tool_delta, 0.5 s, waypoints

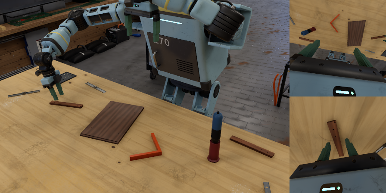R -476 784 1401, 22 97 -6, 27 -1 96, 46. L -19 349 1042, 0 100 0, -78 0 63, 110. Base. Camera 836, -2 50 87, 100 3 0

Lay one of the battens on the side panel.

R501495510500526500500 L500500500 B500500500
